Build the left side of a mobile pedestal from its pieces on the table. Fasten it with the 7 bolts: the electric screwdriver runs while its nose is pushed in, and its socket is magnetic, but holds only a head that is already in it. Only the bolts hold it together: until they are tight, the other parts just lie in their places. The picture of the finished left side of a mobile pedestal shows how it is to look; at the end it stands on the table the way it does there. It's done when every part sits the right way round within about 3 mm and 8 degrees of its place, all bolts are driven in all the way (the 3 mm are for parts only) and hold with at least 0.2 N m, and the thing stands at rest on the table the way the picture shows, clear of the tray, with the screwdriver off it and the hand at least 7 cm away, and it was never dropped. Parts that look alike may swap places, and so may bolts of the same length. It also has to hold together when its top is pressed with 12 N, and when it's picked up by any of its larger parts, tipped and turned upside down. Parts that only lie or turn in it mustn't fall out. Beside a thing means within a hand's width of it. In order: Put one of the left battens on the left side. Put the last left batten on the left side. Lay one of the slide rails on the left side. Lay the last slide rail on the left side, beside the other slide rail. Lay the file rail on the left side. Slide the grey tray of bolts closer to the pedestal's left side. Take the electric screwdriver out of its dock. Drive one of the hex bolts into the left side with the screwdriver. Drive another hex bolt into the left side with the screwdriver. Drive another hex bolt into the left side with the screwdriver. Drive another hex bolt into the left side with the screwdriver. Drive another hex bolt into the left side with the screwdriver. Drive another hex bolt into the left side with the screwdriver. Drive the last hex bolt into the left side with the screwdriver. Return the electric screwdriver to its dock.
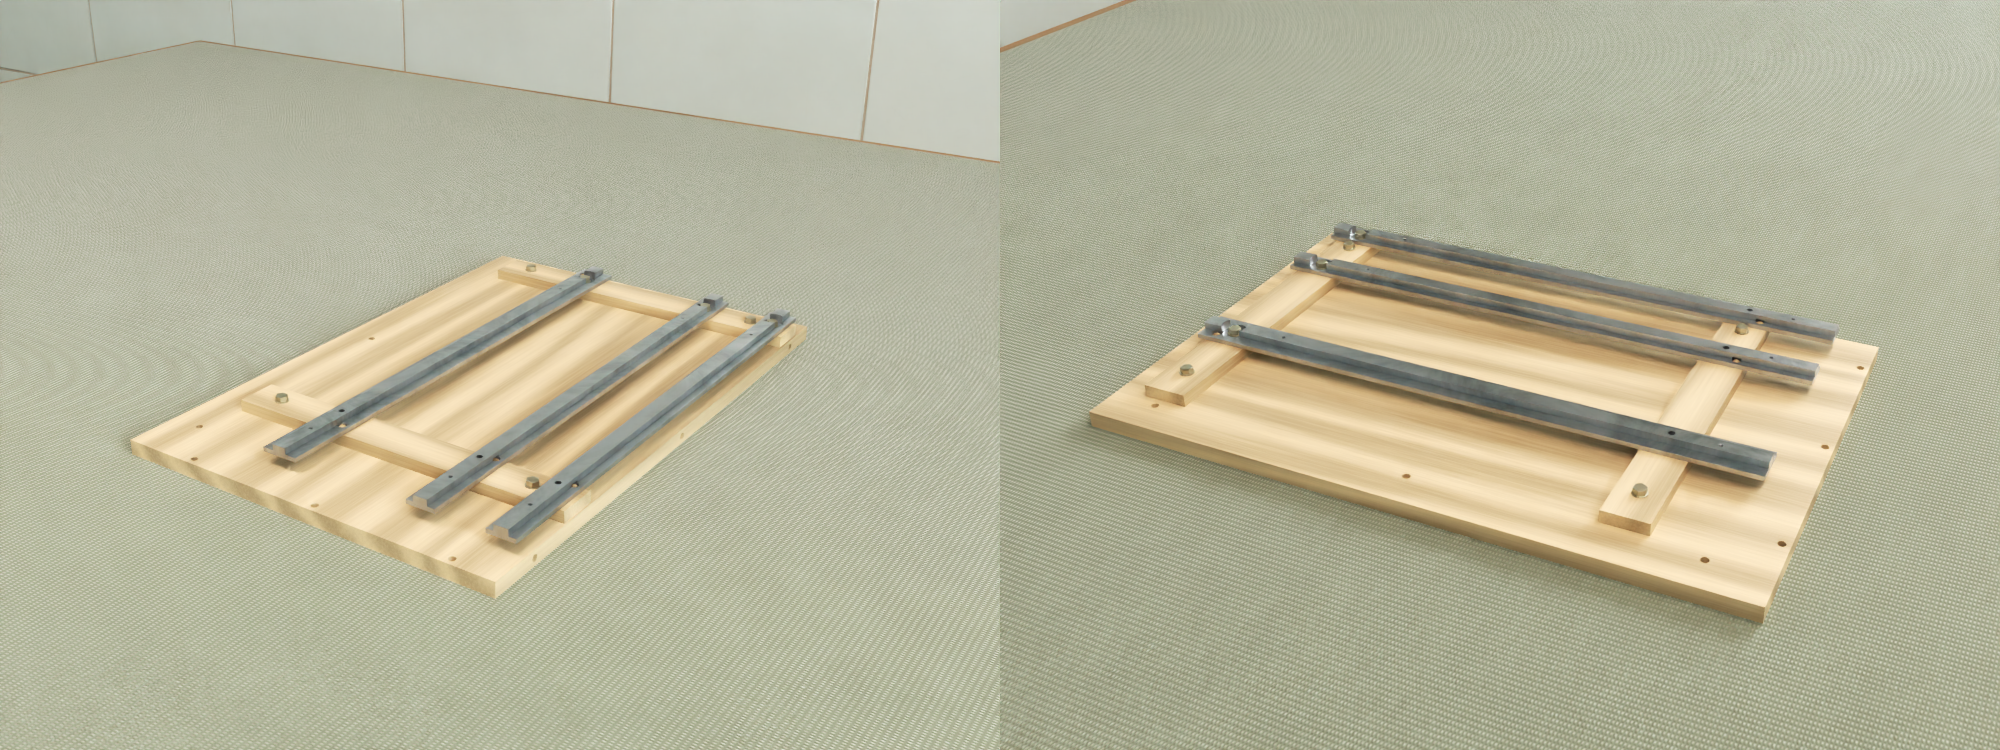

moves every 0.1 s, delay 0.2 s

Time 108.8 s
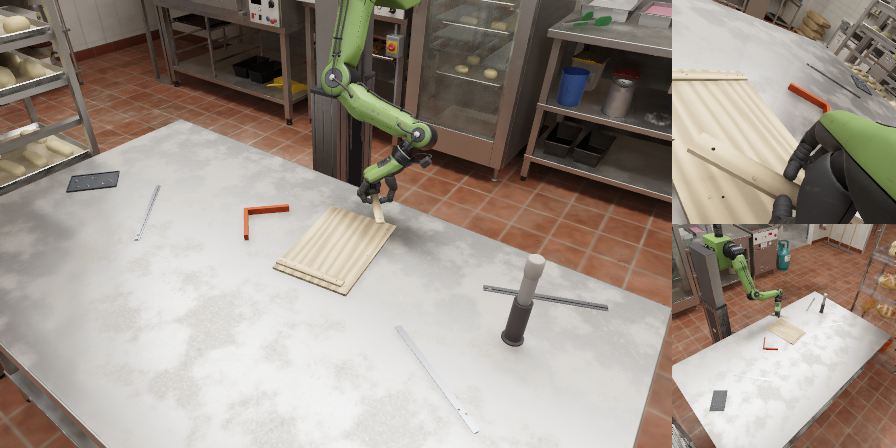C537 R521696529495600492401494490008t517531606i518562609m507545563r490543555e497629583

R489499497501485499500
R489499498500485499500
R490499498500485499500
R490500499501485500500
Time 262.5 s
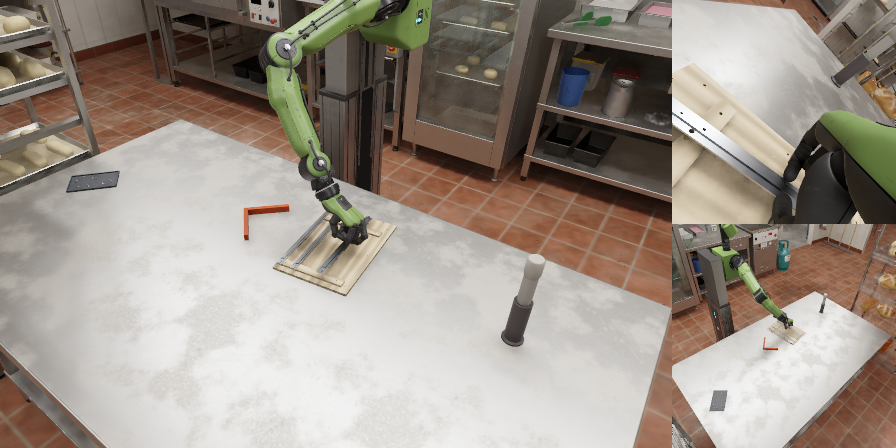C537 R503709502493599486586499449006t517532606i518561608m506545563r490543555e462604556

hold
hold
hold
hold
hold
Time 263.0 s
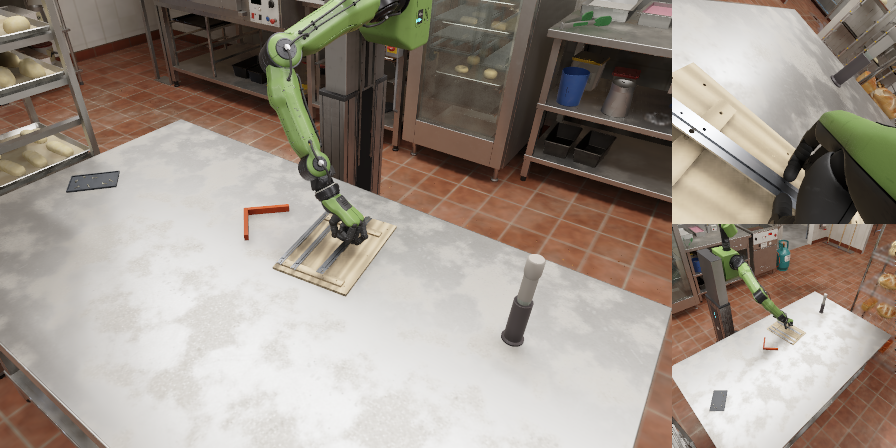C537 R503710502493599486586499449006t517532606i518561608m506545563r490543555e462604557

R501502500
R501507500e500508500
R500510500e500511501
R500508500
hold
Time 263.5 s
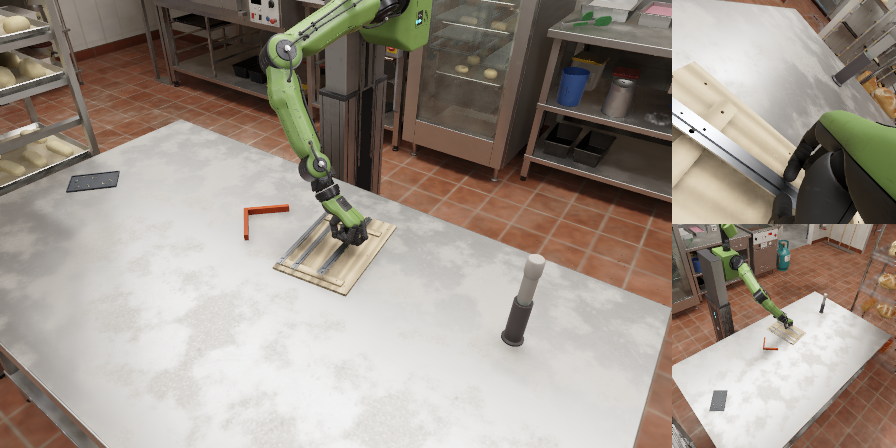C537 R503712502493599486586499449006t517532606i518561608m506545563r490543555e462607557

hold
Rt501506498i501496499
Ri500497500
R500500500
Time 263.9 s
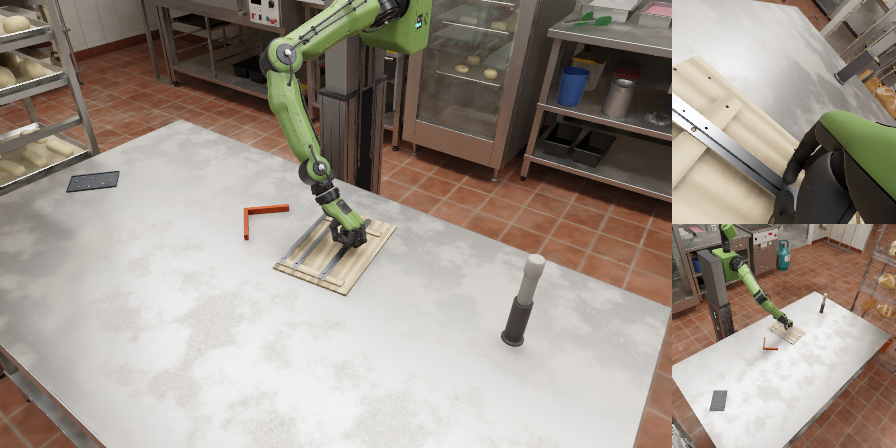C537 R503713502493599486586499449000t518536604i519556605m506545563r490543555e462607556

Rt500503499i500497500
Rt500504499
Rt500505499
hold
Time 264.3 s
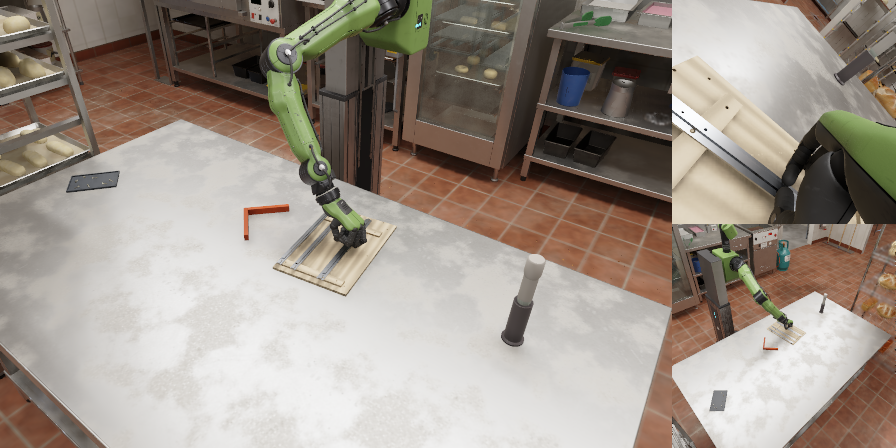C537 R504713502493599486586499449000t518537605i519555606m507545563r490543555e462607556

hold
Rt500503499i500499500
R500500500t500501500i500501500r500500501
R501499500501500500500m500499502r500499502
R501498500502499499500t500500501i500501501m500499503r500499503
R501498500i500501501m500499504r500499504
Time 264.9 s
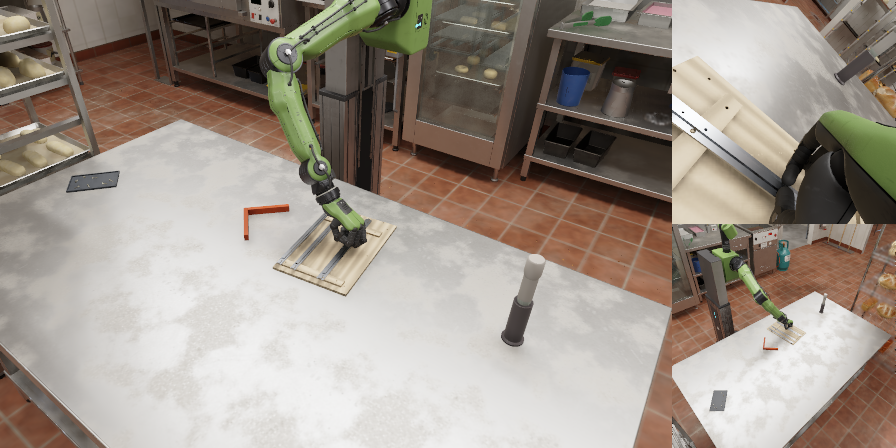C537 R503712502492599487586500449000t518537605i519556606m507545563r490543556e462607556

R501498500501500499500t500499500i499502501m500500503r500499503
Rt500498500i499503500m500500505r500499504
R500498500501500500500t500497500i499504500m500500506r500499505
Rt500497500m499500506r500499505
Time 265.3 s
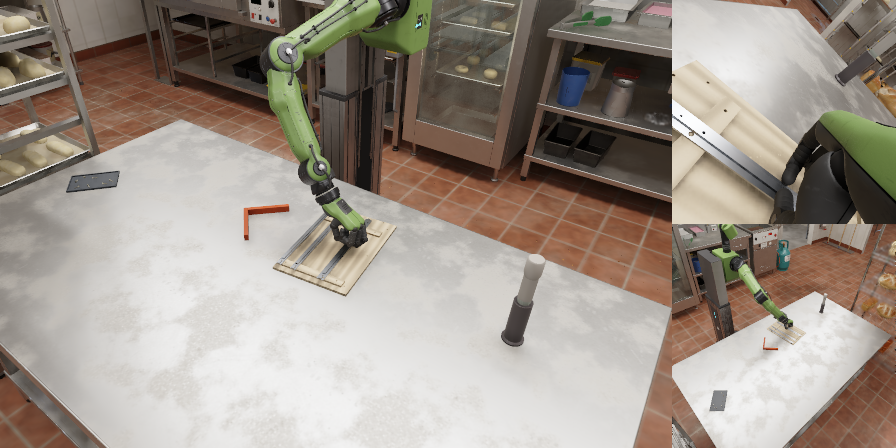C537 R504712502494599488587499450000t518536606i518558607m507544568r490541561e463606555

hold
Rm500500502
hold
hold
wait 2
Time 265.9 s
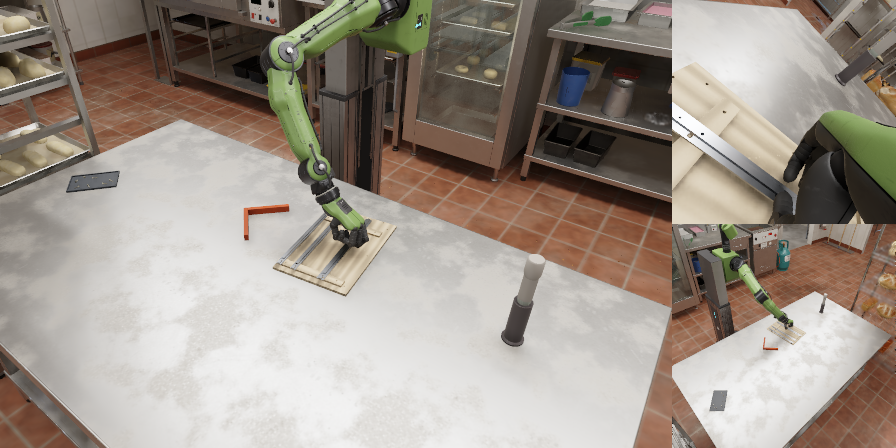C537 R504712502494599489587500450004t517533606i518561607m506544574r490540566e463605555

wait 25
R500497500501499499500
R499495499503498499500
R499494499504498499500
R500494499504498499500
R501492499505497499500
R500491499505497499500
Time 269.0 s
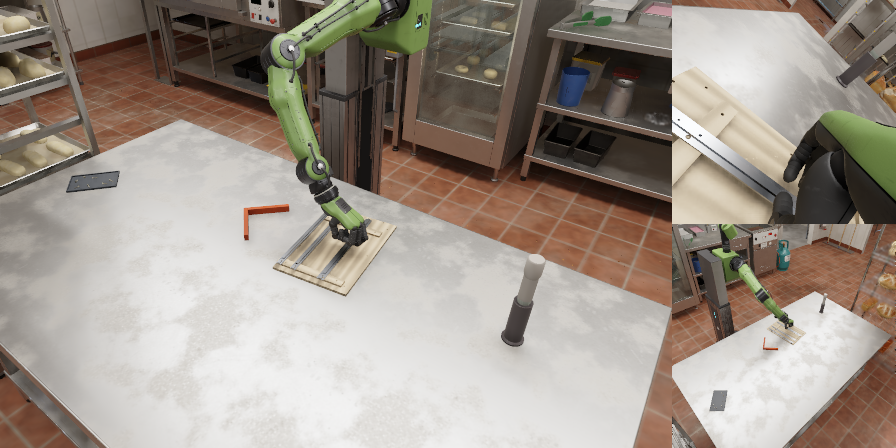C537 R504710502495600493588501452004t517533606i518561607m506544574r490540566e464603552

R500489498506497498500
R500488499507497498500
R499489499507497498500
R500491500506497499500
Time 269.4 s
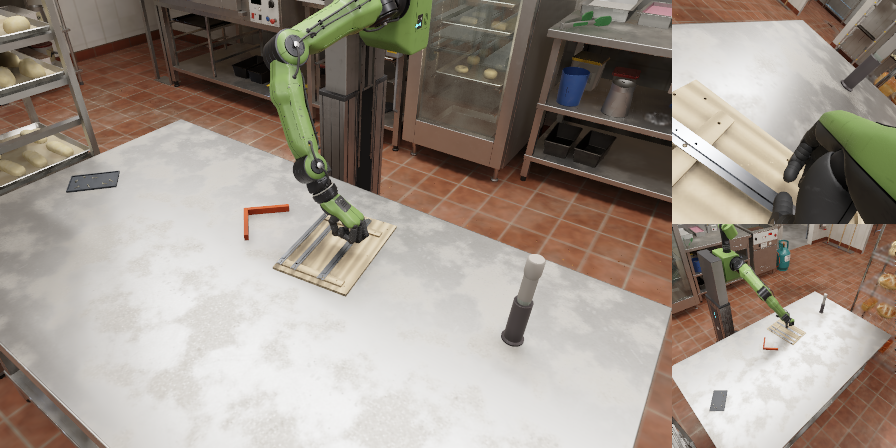C537 R504706501498600501590502456004t517533606i518561607m506544574r490540566e468598549

hold
hold
hold
hold
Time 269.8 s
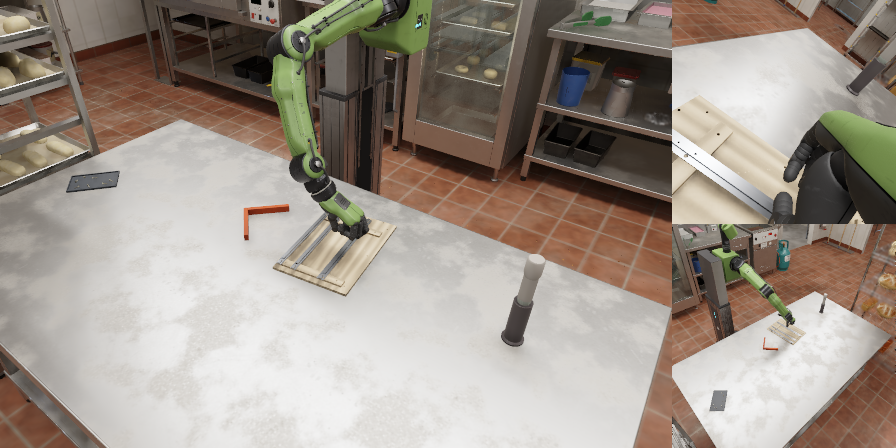C537 R504703501499600508591504459004t517533606i518561607m506544574r490540566e469596547

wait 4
B500500501
R502499500 B500500504
R504498500500499500500 B500500507
R505498500 B499500506
R502500500 B492500502
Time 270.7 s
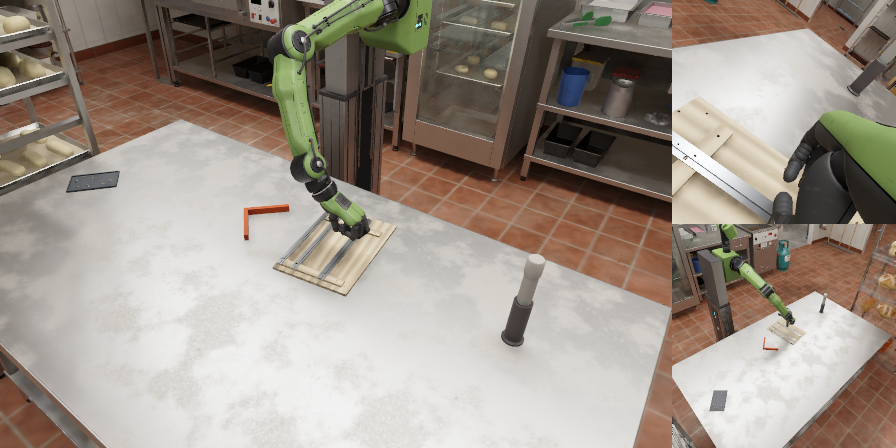C537 R506703501499600508592504461004t517533606i518561607m506544574r490540566e471596546

R497501501500501500500 B480500500
R493500502 B465500500
B452500500
R496499502 B443500500
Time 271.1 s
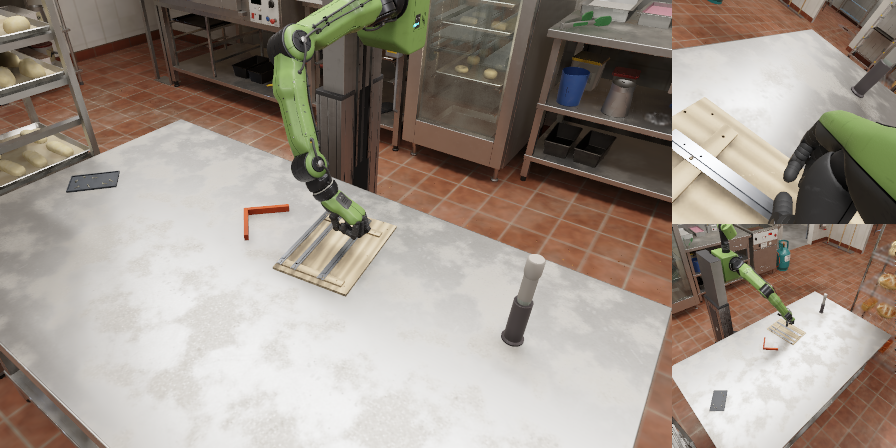C537 R501703505499600508592505461004t517533606i518561607m506544574r490540566e465596550

B439500500
B438500500
B441500500
B449500500
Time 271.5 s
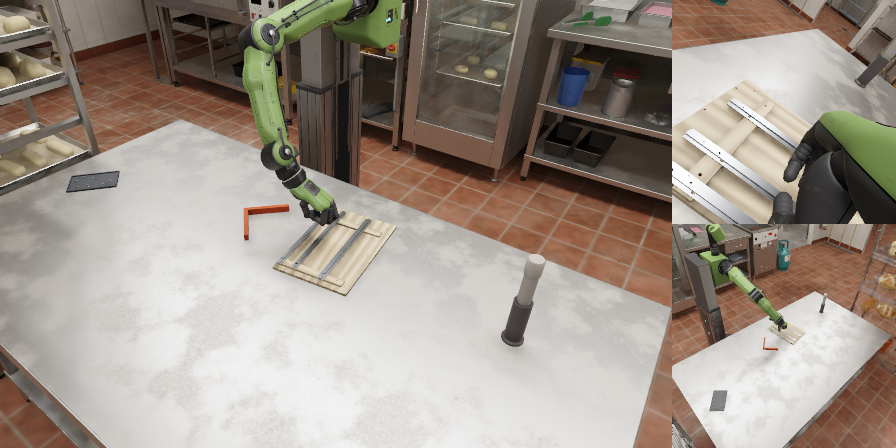C537 R480703520499600508592504461004t517533606i518561607m506544574r490540566e445596565

B460500500
B474500500
B489500500
R502501499 B498500496
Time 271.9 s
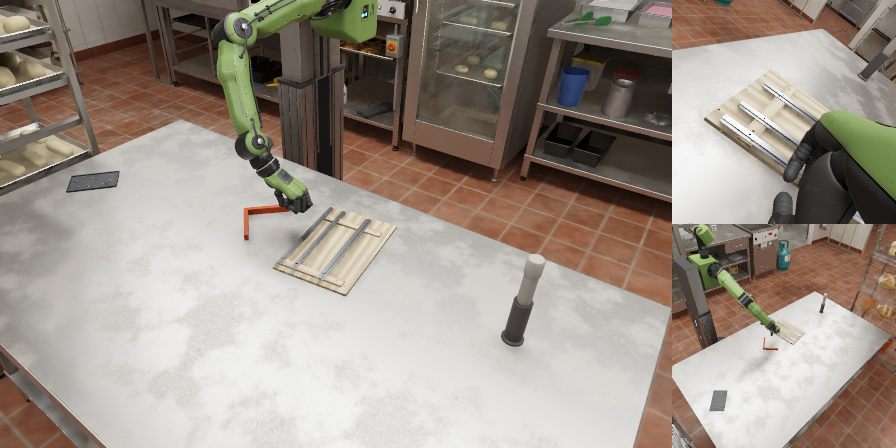C537 R465703531499600507592504461004t517533606i518561607m506544574r490540566e431597576

R497502499500501500500 B501500487
R487503500501502500500 B501500476
R477504503501504499500 B500500465
R474505504501504499500 B500500456
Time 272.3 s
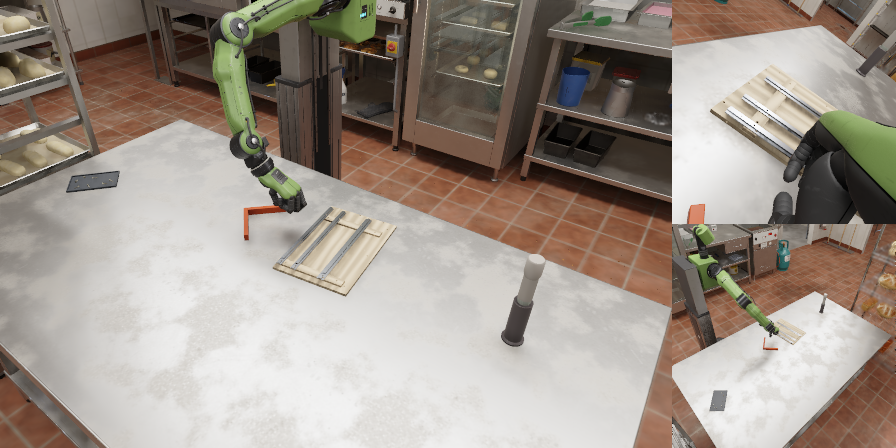C537 R458704532499600508590504456004t517533606i518561607m506544574r490540566e426597579

R475505504501504500500 B500500448
R478504504501503500500 B500500441
R481503505501503500500 B500500434
R482503507501503499500 B500500428
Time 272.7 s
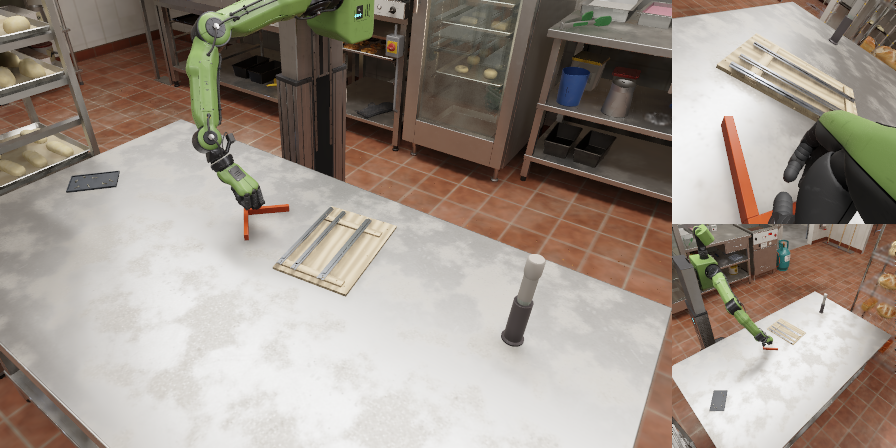C537 R426706542502600509579504439004t517533606i518561607m506544574r490540566e409600594

R484503507501503500500 B500500424
R487502507500502500500 B500500420
R490501506500502500500 B500500417
R492501506 B500500415
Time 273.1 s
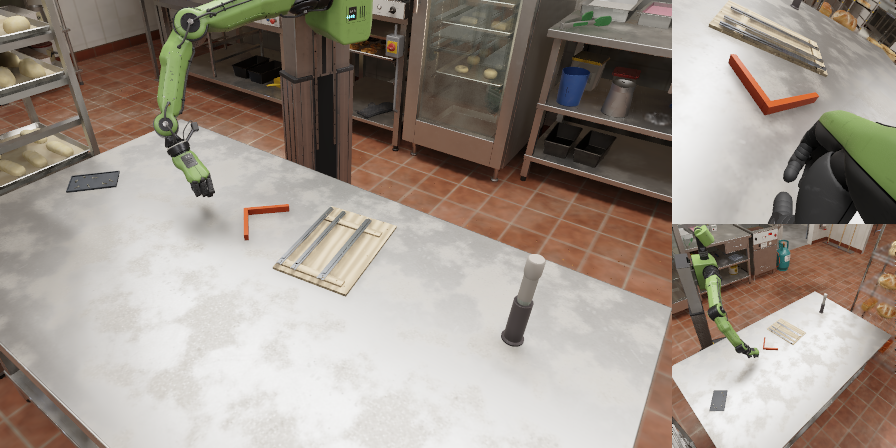C537 R391707564505599509561504421004t517533606i518561607m506544574r490540566e390602618

R495500504500501500500 B500500416
R498500502 B500500417
R501500499 B500500419
R503499497 B500500422
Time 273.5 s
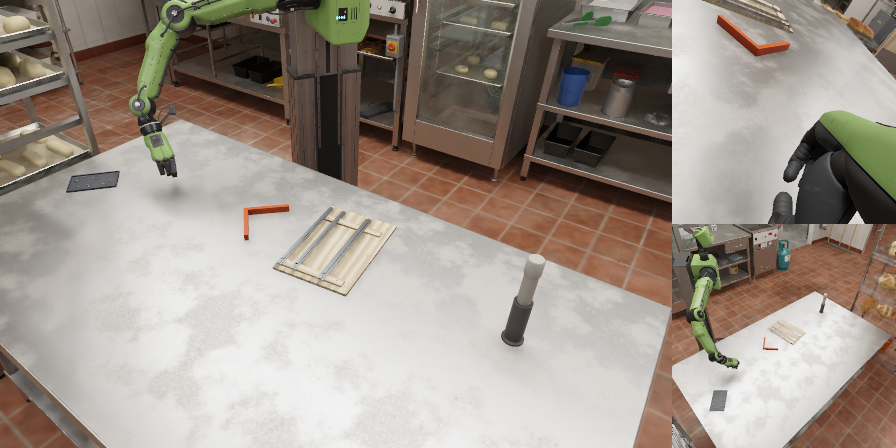C537 R362707595508599508539504408004t517533606i518561607m506544574r490540566e377603647

R505499495500499500500 B500500427
R507498492500498501500 B500500434
R508498488500498501500 B500500441
R509497485500498501500 B500500448
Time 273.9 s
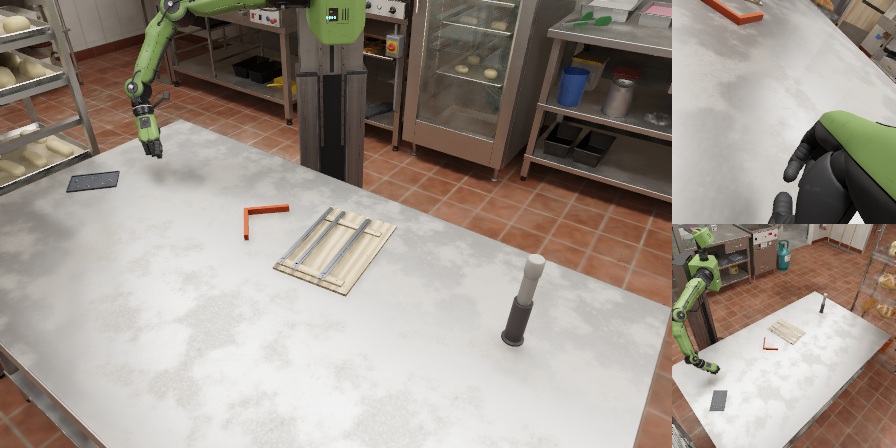C537 R347707624509599506520504402004t517533606i518561607m506544574r490540566e371602672

R510497483500497501500 B500500456
R510496482500497501500 B500500466
R511496480499496501500 B500500476
R511495479499496501500 B500500485
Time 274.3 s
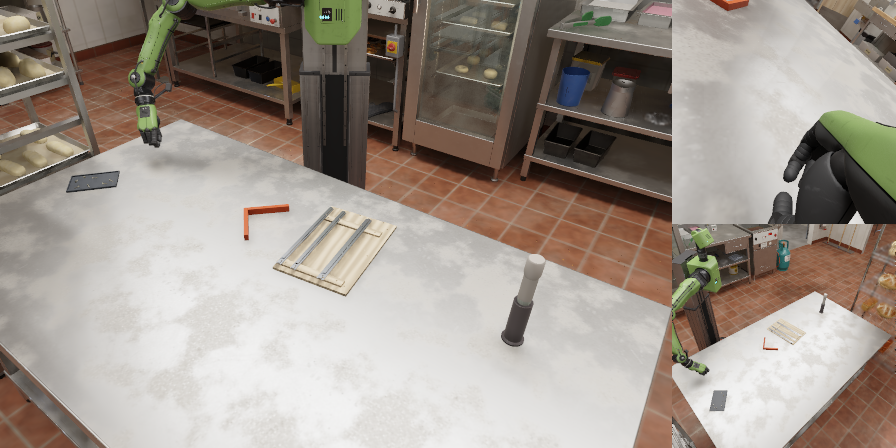C537 R343706637508600505510504401004t517533606i518561607m506544574r490540566e369600685

R511494478500496501500
R511495480500497501500
R509496484500497501500
R506497491
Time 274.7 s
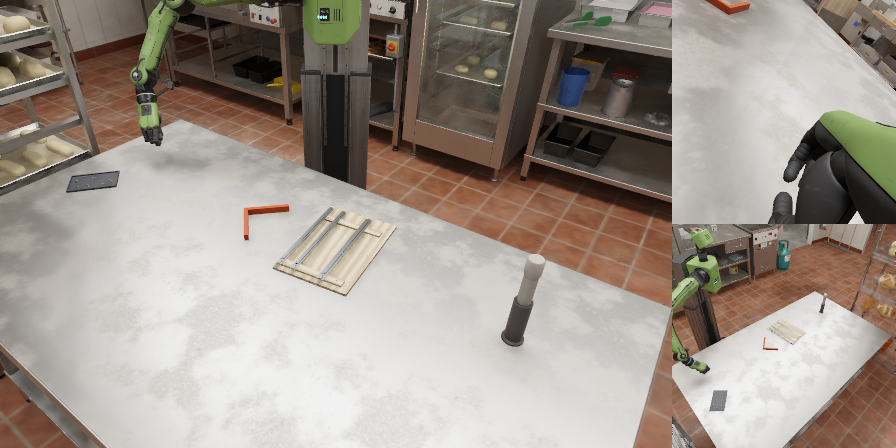C537 R346704632507600505513504401004t517533606i518561607m506544574r490540566e368597684

R503498496
hold
hold
hold
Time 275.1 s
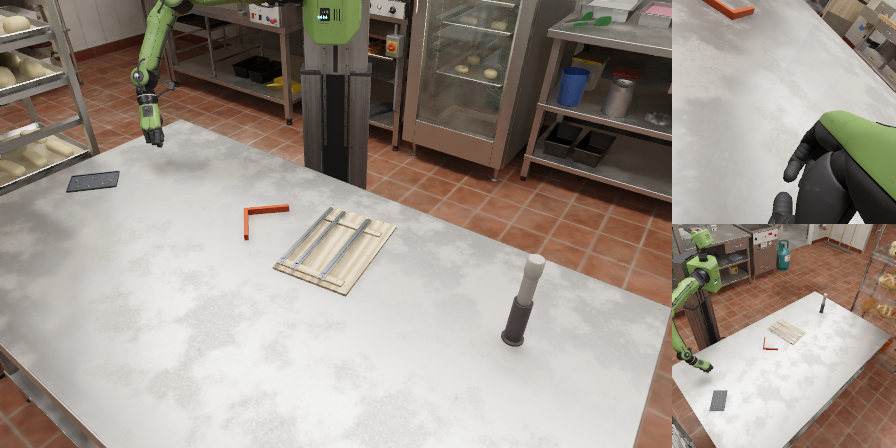C537 R348703629506600505515504401004t517533606i518561607m506544574r490540566e368596683

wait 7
R500500500t500497500i500502500
R498500498499501501500
R495501497498503502500
R494501497498504503500
R493501496498504503500
R491501495497506504500
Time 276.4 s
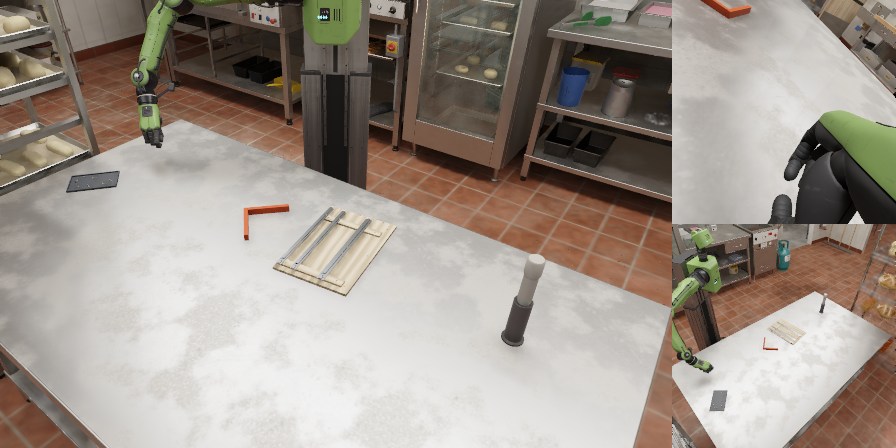C537 R347703629504600503512503401008t517530606i518563607m506544574r490540566e368598684

R487502494496508505500
R483502491495510507500
R480502489494513508500
R478502488494515509500
